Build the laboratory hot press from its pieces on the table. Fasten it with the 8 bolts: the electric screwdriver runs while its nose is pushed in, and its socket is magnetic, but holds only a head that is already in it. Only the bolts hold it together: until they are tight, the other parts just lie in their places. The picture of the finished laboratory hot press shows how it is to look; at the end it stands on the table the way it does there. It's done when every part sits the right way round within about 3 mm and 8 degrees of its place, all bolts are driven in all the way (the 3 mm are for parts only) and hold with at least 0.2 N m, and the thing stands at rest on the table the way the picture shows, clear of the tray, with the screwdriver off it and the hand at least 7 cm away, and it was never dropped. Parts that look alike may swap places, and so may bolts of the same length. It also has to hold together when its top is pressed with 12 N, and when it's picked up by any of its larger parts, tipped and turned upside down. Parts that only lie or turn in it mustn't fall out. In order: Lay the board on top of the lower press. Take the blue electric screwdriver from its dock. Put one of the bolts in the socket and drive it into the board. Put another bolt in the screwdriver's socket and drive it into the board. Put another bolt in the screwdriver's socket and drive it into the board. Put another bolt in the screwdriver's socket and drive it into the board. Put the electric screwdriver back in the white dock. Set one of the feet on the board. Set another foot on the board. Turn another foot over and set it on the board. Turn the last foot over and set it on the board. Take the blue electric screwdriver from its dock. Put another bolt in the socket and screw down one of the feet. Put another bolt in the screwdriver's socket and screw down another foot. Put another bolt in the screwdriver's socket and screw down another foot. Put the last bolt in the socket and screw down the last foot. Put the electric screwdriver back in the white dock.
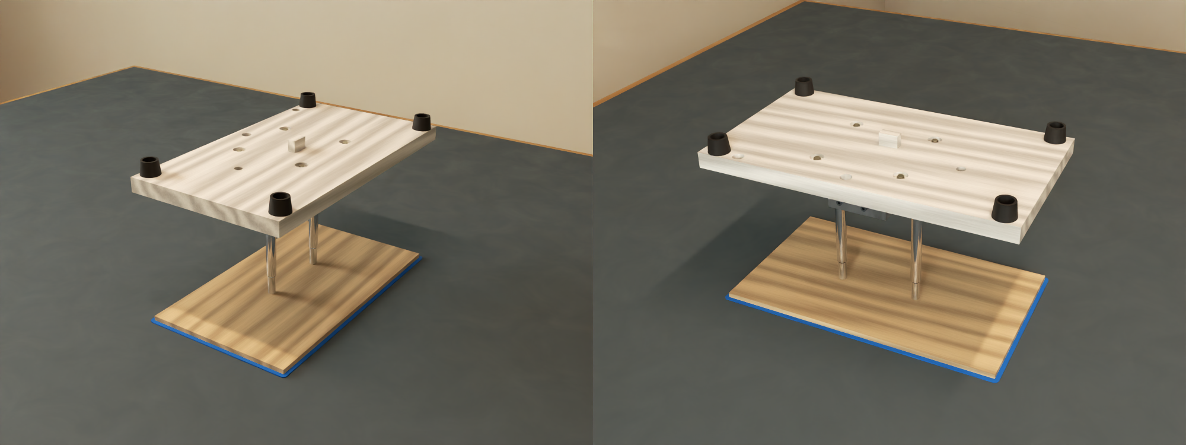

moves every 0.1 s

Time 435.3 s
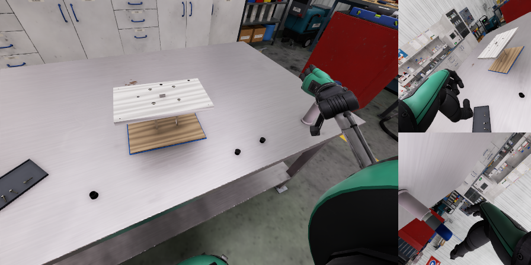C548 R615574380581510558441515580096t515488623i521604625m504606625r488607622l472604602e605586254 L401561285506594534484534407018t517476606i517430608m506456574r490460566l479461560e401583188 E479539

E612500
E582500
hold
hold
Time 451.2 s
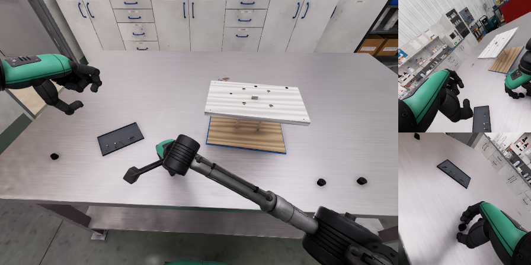C549 R479616317499600499454500589028t515525624i524569625m506568625r490540566l478539559e566590263 L442557327521594527442534426018t517476606i517430608m506456574r490460566l479461560e396579242 E503539

R501501499500501500500
hold
Rt500504500i500495500m500496500
R500501500
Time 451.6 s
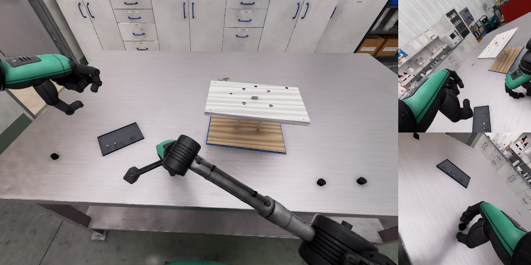C549 R479616317500600500454500589026t515526624i524567625m506566625r490540566l478539559e564592260 L442557327521594527442534426018t517476606i517430608m506456574r490460566l479461560e396579242 E503539

Rt500505500i500495500m500496500
Rt500505500i500496500m500496500
Rt500503499i500499500m501500500
Rt500508498i499497499m500498499r500501499l501500499
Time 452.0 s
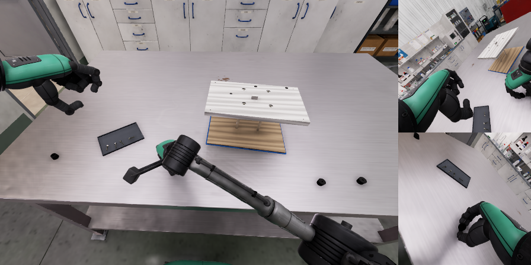C549 R479616317500600499454500589020t515528624i524562625m507563625r490540566l478539559e564592260 L442557327521594527442534426018t517476606i517430608m506456574r490460566l479461560e396579242 E503539

Rt501511497i499496499m500496499r500500497l501500497
hold
Rr500500497l501500497
Ri500497499r500500497
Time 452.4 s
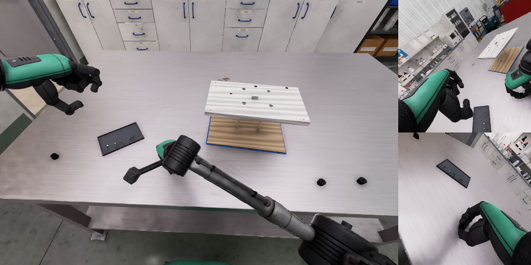C549 R479616317500600500454500589012t515534623i523560625m506561625r490540562l479540556e564592260 L442557327521594527442534426018t517476606i517430608m506456574r490460566l479461560e396579242 E503539

Rr500500497l500500498
Rr500500497l500500498
Rt500505499m500497499l500500498
Rr500501498l500501498
Rr500501498
Rl500501499
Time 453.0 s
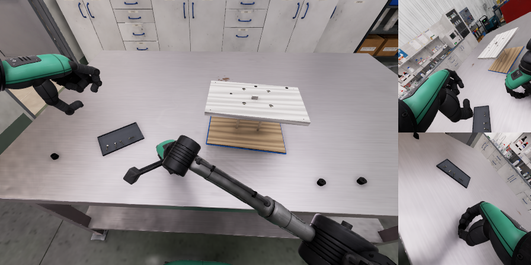C549 R479616317500600500454500589011t516534623i524560625m506561625r490541558l479541552e565592260 L442557327521594527442534426018t517476606i517430608m506456574r490460566l479461560e396579242 E503539

Rr499501499l500501499
hold
Rr500501499l500501499
Rr500502499
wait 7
R501492501
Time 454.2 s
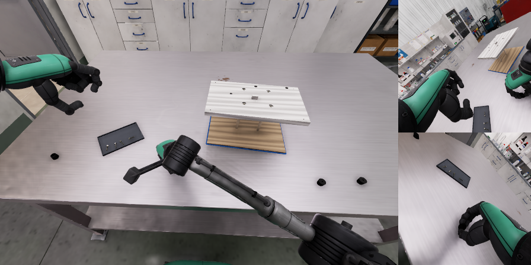C549 R479616317500600500454500589011t515534623i524560625m506561625r490543556l478542551e564592260 L442557327521594527442534426018t517476606i517430608m506456574r490460566l479461560e396579242 E503539

R503478502501500501500
R507463504
R513457506501499501500
R517454508502498502500e514483520
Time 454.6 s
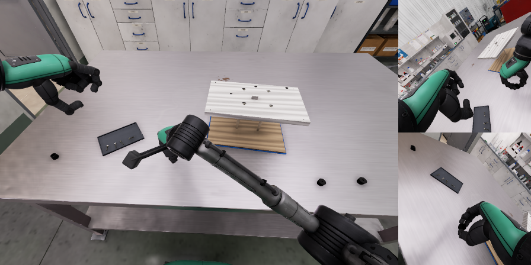C549 R483601319498600501454498589011t515534623i524560625m506561625r490543556l478542551e565590264 L442557327521594527442534426018t517476606i517430608m506456574r490460566l479461560e396579242 E503539

R519454509502498502500e525473528
R519453510502498503500m500496499e524472527
R519453510502499503500
R519454509502499503500
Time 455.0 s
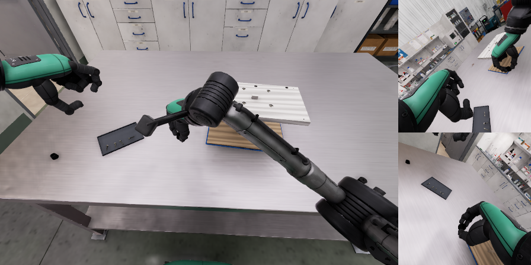C549 R491581324494600505452492587011t515534623i524560625m507560625r490543556l478542551e574579273 L442556327521594527442534426018t517476606i517430608m506456574r490460566l479461560e396579242 E503539

R518454508502498502500t500506499
R521456509502498502500i499497500
R524458511502498502500
R531467515502499502500t500507498i499496499m499496498
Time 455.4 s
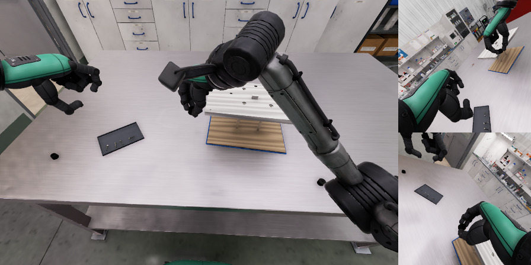C549 R500562328490599508450488586011t515534624i523560625m507560625r490543556l478542551e577573278 L442556327521594527442534426018t517476606i517430608m506456574r490460566l479461560e396579242 E503539

R538479520501499502500
R543490522
R544497522
R544499522
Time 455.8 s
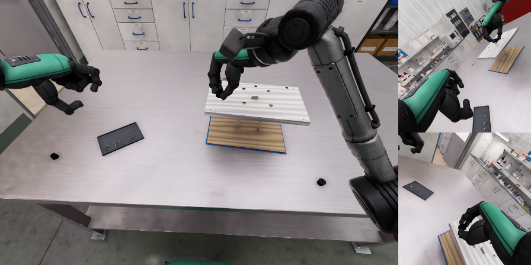C549 R518559337489599509449487585011t515534624i523559625m506560625r490543556l478542551e586571276 L442556327521594527442534426018t517476606i517430608m506456574r490460566l479461560e396579242 E503539

R545500522500501499500
R545500523
R546499523499501498500
R546499523498502498500
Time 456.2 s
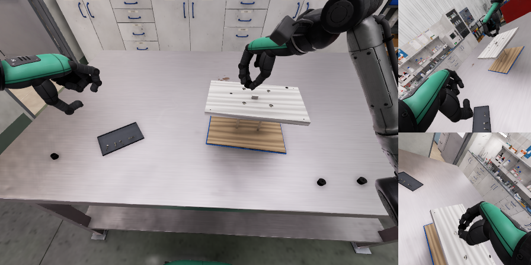C549 R538558347491599508450489586011t515534624i523559625m506560625r490543556l478542551e594568273 L442556327521594527442534426018t517476606i517430608m506456574r490460566l479461560e396579242 E503539

R545500522498502497500
R544501522498502497500
R543501522498502497500
R544504523498502497500t500507498
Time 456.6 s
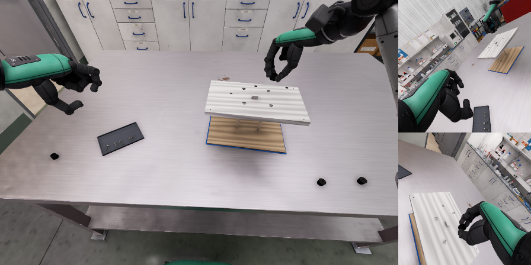C549 R557559357495600504452494588011t515534624i523559625m506560625r490543556l478542551e598564273 L442556327521594527442534426018t517476606i517430608m506456574r490460566l479461560e396579242 E503539

R543508523498502497500
R542513522498502497500
R540516521498502497500
R535518518
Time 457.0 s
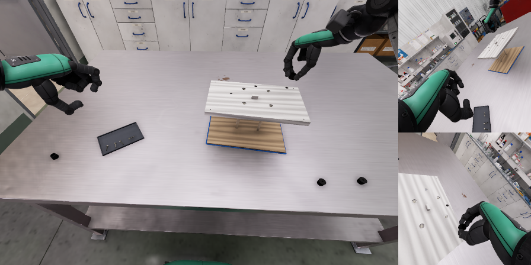C549 R575565366498600501454499589011t515534624i523559625m506560625r490543556l478542551e600559274 L442556327521594527442534426018t517476606i517430608m506456574r490460566l479461560e396579242 E503539

R527518514500501498500
R517517508
R507516503
R502512500
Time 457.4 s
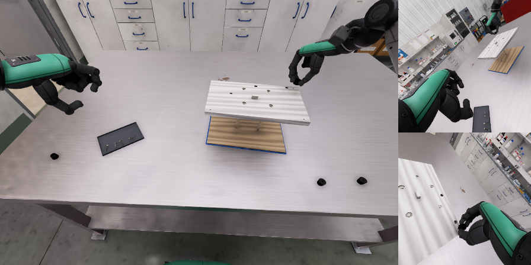C549 R581572369500600501455499589011t515534624i523559625m506560625r490543556l478542551e601560273 L442556327521594527442534426018t517476606i517430608m506456574r490460566l479461560e396579242 E503539

R500505500500500500500
hold
hold
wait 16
Rt500507498
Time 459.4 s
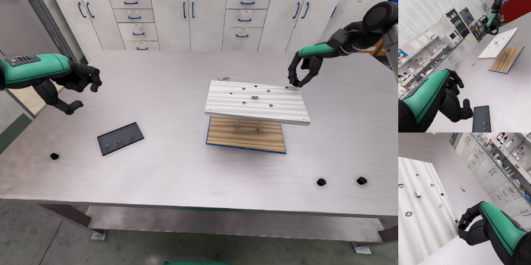C549 R581573369500600500455499589011t515534624i523559625m506560625r490543556l478542551e601560273 L442556327521594527442534426018t517476606i517430608m506456574r490460566l479461560e396579242 E503539

hold
hold
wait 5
R499502499
R499503499
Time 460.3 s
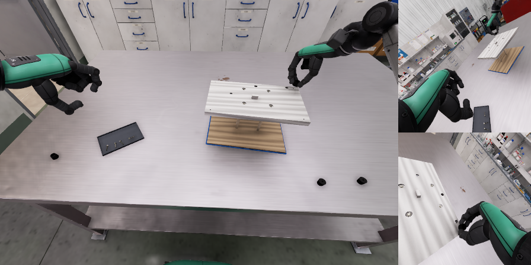C549 R581573369500600501455499589011t515534624i523559625m506560625r490543556l478542551e601561273 L442556327521594527442534426018t517476606i517430608m506456574r490460566l479461560e396579242 E503539

R499504499
R499503499
R499503499
R500502500
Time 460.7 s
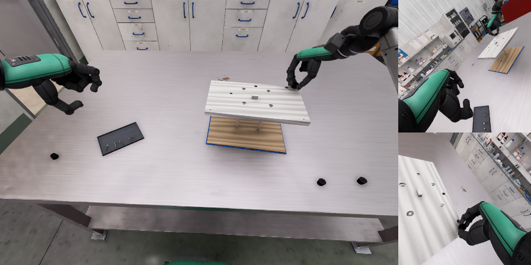C549 R580575369500600500455499589011t515534624i523559625m506560625r490543556l478542551e601561272 L442556327521594527442534426018t517476606i517430608m506456574r490460566l479461560e396579242 E503539

hold
R500501500
R500502500
R500503500
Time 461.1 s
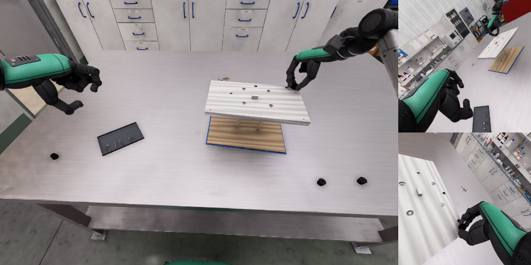C549 R580576369500600500455499589011t515534624i523559625m506560625r490543556l478542551e601562272 L442556327521594527442534426018t517476606i517430608m506456574r490460566l479461560e396579242 E503539

hold
R500502500
R500502500
R500502499
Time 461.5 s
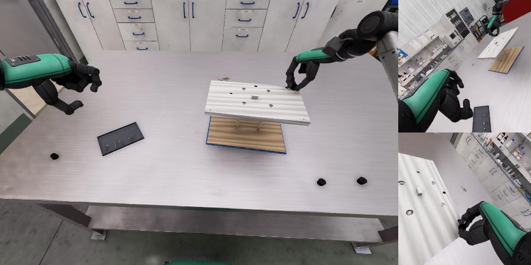C549 R580576369499600501455499589008t515536623i523558624m506559624r490543556l478542551e601562272 L442556327521594527442534426018t517476606i517430608m506456574r490460566l479461560e396579242 E503539

R500500500t501505499
R500499500
hold
hold
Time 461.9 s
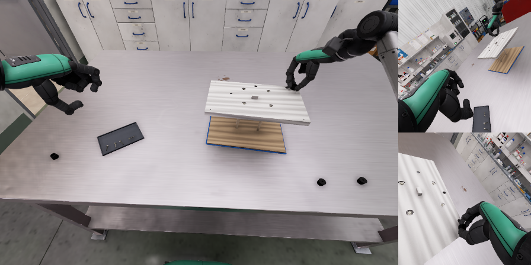C549 R580576369500600500455499589008t515536624i523558624m506560624r490543556l478542551e601562272 L442556327521594527442534426018t517476606i517430608m506456574r490460566l479461560e396579242 E503539

hold
hold
hold
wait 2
Rm500496499
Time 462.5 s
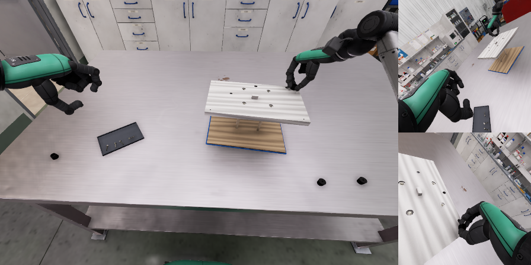C549 R580576369500600500455499589008t515536624i523558624m506560624r490543556l478542551e601562272 L442556327521594527442534426018t517476606i517430608m506456574r490460566l479461560e396579242 E503539

hold
hold
hold
Rt500506499
hold
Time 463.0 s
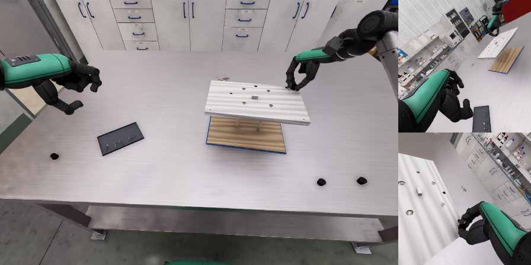C549 R580576369500600501455499589008t515536624i523558624m506559625r490543556l478542551e601562272 L442556327521594527442534426018t517476606i517430608m506456574r490460566l479461560e396579242 E503539

Rt500506498i500497500
Rm500495499
Rt500506498m500495498
hold
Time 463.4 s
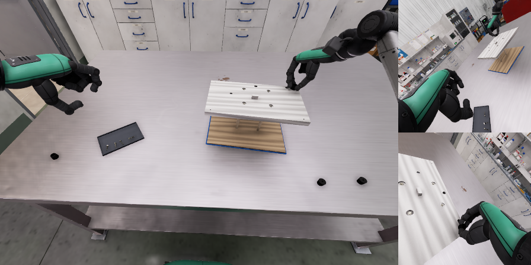C549 R580576369500600501455499589007t515536624i524558625m506559625r490543556l478542551e601562272 L442556327521594527442534426018t517476606i517430608m506456574r490460566l479461560e396579242 E503539

hold
Rm500495498
hold
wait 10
Rt500504499m500496499
